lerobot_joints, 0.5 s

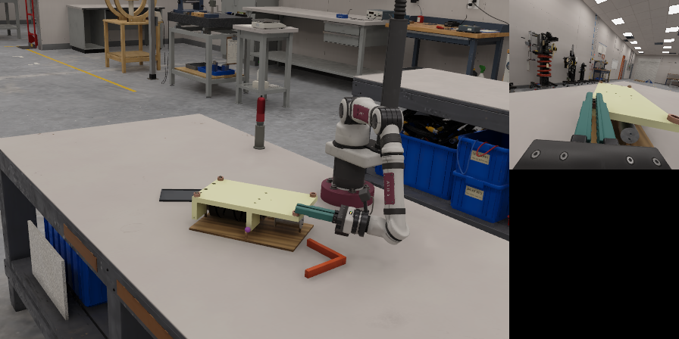R joints -61 76 80 -120 130 -72, 368 200 113, 64 -76 10, -76 -64 5, 6. Camera 1306 1280 699, -56 -77 -32, -81 58 4
{"j1.pos": -61.3, "j2.pos": 76.2, "j3.pos": 80.2, "j4.pos": -120.1, "j5.pos": 130.2, "j6.pos": -72.4, "grip.pos": 8}

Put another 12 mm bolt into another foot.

{"j1.pos": -61.3, "j2.pos": 76.1, "j3.pos": 80.3, "j4.pos": -119.8, "j5.pos": 129.9, "j6.pos": -72.6, "grip.pos": 22}
